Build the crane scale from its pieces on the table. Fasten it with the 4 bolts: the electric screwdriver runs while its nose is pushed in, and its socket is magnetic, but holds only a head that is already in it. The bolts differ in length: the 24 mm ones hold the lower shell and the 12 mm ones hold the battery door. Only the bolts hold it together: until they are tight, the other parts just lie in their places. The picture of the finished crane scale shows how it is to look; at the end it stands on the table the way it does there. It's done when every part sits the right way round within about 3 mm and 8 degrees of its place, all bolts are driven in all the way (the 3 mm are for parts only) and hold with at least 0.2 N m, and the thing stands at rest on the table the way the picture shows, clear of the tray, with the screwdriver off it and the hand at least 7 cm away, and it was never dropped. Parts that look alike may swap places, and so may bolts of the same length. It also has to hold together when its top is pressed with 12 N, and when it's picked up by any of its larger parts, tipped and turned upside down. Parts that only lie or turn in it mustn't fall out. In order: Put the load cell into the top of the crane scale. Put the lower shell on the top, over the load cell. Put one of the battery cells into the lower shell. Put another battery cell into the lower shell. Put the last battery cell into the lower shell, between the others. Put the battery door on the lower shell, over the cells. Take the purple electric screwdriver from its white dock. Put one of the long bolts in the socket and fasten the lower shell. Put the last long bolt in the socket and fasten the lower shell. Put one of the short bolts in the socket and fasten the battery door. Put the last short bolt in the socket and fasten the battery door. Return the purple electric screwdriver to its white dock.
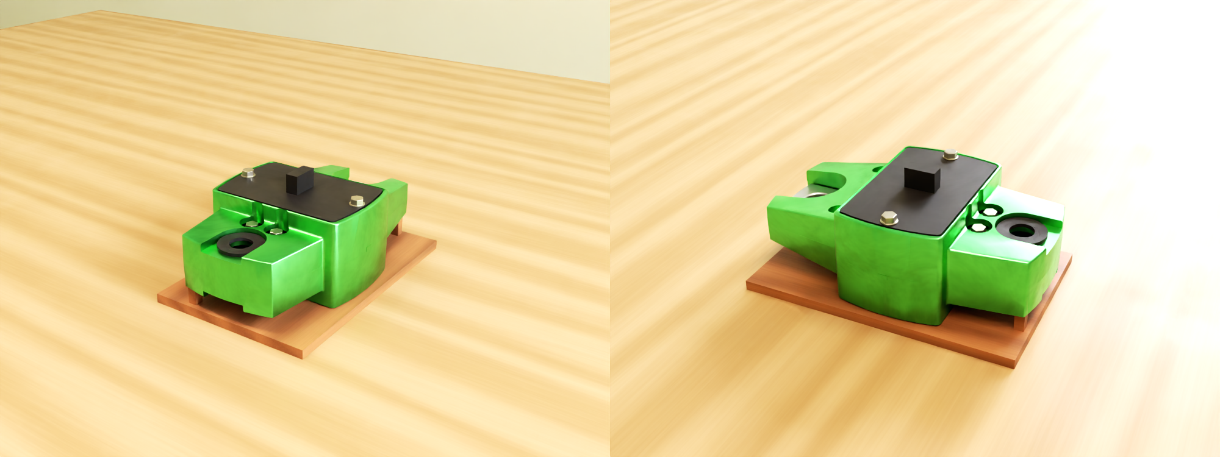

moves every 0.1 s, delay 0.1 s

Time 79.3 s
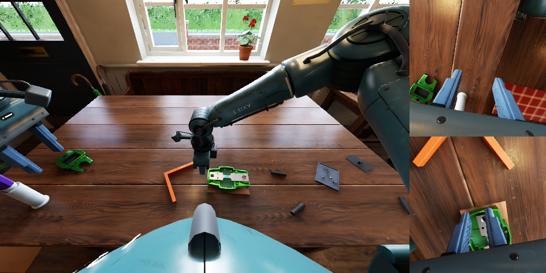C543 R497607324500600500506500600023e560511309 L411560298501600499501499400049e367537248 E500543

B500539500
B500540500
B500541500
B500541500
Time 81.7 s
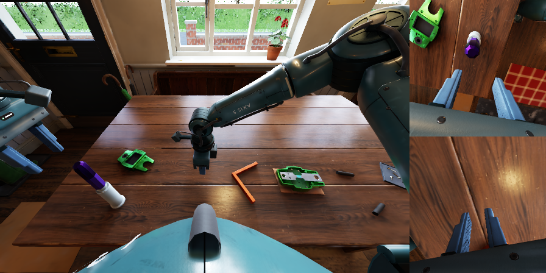C543 R497607324500600500506500600023e558511309 L411560298501600499501499400049e365537248 E500543

hold
hold
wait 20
R502499499 L500500500500498500500
R507496498 L501500500500494500500
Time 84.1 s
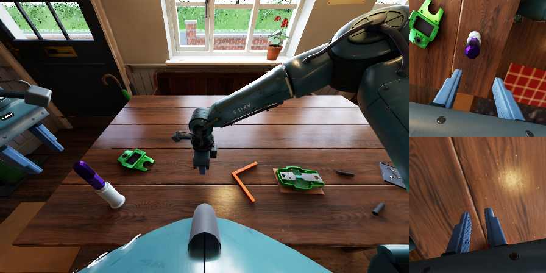C543 R497607323500600500506500600023e558511309 L411560298501600499502499400049e365537248 E500543

R515492497 L503500501500488500500
R526486494 L506499502500480500500
R536481491 L508499506500471500500
R543477489 L510499512500464500500
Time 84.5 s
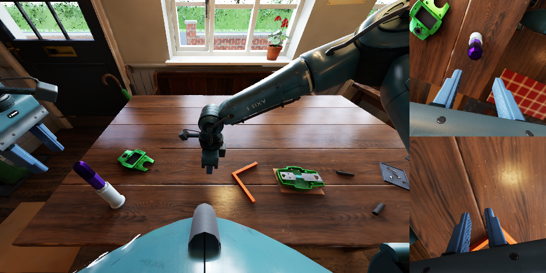C543 R507602321500600500506500600023e568506306 L414560299501600499529499404049e366537251 E500543

R546476487 L510505521500462500500
R547476486 L509516532500464500500
R547477486 L507527539500470500509
R548477486e556504469 L505535542501478500500
